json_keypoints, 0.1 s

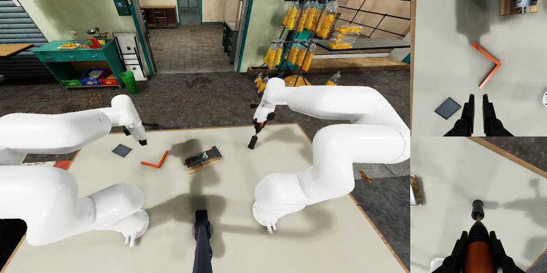R 487 -384 220, -2 -2 -100, 38 -92 1, 35. L 433 310 199, 0 0 -100, -96 -28 0, 13. Camera -82 -6 805, 65 -5 -76, -8 -100 0
{"right": {"points": [489.2, -381.8, 340.2, 476.3, -358.7, 219.9, 497.6, -409.8, 220.6]}, "left": {"points": [433.1, 309.6, 319.2, 416.9, 305.0, 199.2, 448.9, 314.4, 199.2]}}

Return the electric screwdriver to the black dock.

{"right": {"points": [487.8, -380.7, 310.2, 478.3, -364.7, 190.0, 493.7, -401.6, 190.5]}, "left": {"points": [433.1, 309.7, 319.2, 416.9, 305.1, 199.2, 448.9, 314.5, 199.2]}}
